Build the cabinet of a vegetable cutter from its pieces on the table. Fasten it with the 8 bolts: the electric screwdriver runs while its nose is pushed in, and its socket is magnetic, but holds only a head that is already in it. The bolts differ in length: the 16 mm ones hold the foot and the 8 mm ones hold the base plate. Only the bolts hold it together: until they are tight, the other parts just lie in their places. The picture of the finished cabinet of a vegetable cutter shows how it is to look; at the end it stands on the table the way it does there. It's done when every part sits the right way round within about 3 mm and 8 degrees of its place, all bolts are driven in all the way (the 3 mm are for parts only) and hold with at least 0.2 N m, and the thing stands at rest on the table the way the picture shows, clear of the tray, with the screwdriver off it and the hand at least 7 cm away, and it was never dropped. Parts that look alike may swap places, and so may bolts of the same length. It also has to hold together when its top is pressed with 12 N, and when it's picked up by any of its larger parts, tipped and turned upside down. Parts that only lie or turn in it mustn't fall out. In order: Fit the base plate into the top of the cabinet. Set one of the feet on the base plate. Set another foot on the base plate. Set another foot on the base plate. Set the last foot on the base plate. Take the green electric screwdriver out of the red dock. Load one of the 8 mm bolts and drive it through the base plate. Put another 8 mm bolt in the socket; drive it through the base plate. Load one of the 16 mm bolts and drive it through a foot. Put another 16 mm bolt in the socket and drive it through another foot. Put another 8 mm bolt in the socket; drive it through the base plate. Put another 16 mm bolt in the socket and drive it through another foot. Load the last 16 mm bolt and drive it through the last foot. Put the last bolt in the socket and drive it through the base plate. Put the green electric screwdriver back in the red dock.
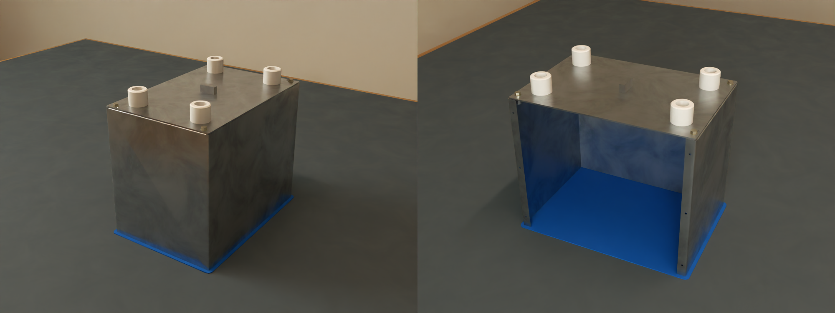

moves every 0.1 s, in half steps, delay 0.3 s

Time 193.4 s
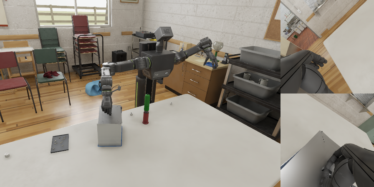C526 R465657492504599511510510401000t515531591i516545591m505538553r492536547l482535542e451615584 L651608611500600500447500585080t513510603i518411604m503410605r489410602l476412586e668582700

hold
R504498501500504500500
hold
R500500503
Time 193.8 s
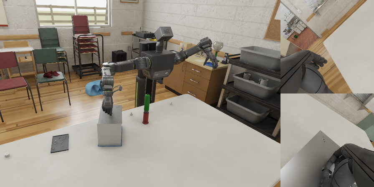C526 R466657492504599511507511401000t515531591i516545591m505538553r492536547l482535542e451615584 L651608611500600500447500585080t513510603i518411604m503410605r489410602l476412586e668582700

hold
R499500504
R499498504500502500500
hold
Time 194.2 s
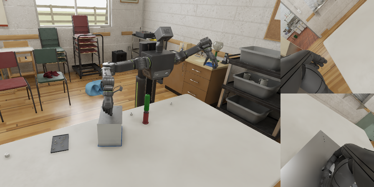C526 R467657492504599511505511401000t515531591i516545591m505538553r492536547l482535542e451615584 L651608611500600500447500585080t513510603i518411604m503410605r489410602l476412586e668582700

R497496506
R497498506
hold
hold
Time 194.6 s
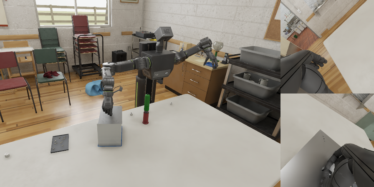C526 R467658492504599511504510401000t515531591i516545591m505538553r492536547l482535542e451615584 L651608611500600500447500585080t513510603i518411604m503410605r489410602l476412586e668582700

hold
R501498501500498500500
R501498501500496500500
R504498501
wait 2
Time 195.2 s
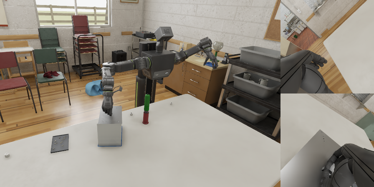C526 R466658492504599511505510401000t515531591i516545591m505538553r492536547l482535542e451615584 L651609611500600500447500585080t513510603i518411604m503410605r489410602l476412586e668582700

hold
hold
hold
hold
Ri503486489
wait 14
R503498503497500500500
R503496503490500499500
R501496504484500499500
R501496504479500499500
